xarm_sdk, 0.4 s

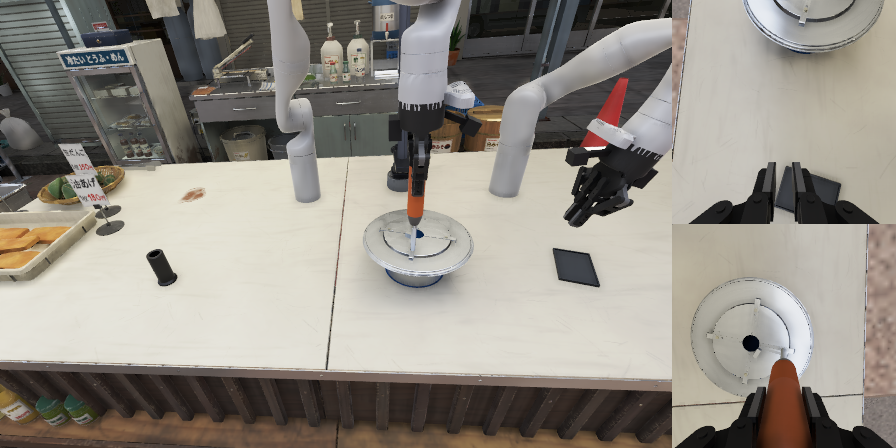R 488 -23 281, 0 2 -100, 100 -7 0, 31. L 476 296 190, 0 -34 -94, -100 0 0, 14. Camera 1041 -112 574, -81 -11 -58, -8 99 -8
right.set_servo_cartesian([488.1, -22.6, 281.3, 180.0, -1.1, 86.0])
right.set_gripper_position(312)
left.set_servo_cartesian([476.0, 296.0, 189.6, -180.0, -20.0, -90.2])
left.set_gripper_position(139)

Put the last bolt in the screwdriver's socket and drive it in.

right.set_servo_cartesian([487.1, -23.5, 275.1, 179.8, -1.1, 86.0])
right.set_gripper_position(216)
